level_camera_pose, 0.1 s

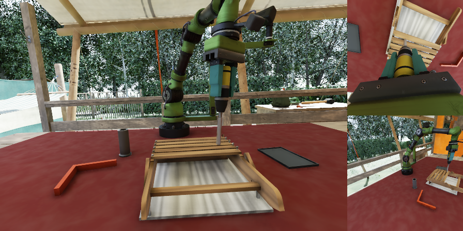R 121 12 409, -7 100 -4, -85 -8 -52, 34. Camera 243, -1 16 99, 100 5 0
R530503352493600496415492448034

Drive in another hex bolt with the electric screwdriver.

R538503352500600500414500448024
